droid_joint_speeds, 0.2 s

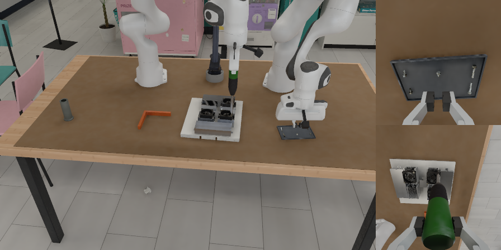R joints 17 18 34 101 -11 64 -36, 488 106 315, -1 1 -100, 100 0 -1, 37. L joints -62 28 47 146 -56 25 -140, 483 397 49, 0 0 -100, 8 -100 0, 11. Camera 1746 107 939, -80 -12 -59, -13 99 -3

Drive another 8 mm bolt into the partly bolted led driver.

[0.00, 0.00, 0.00, 0.01, 0.00, -0.01, 0.00, 1.00, 0.00, 0.00, 0.00, 0.00, 0.00, 0.00, 0.00, 0.86]
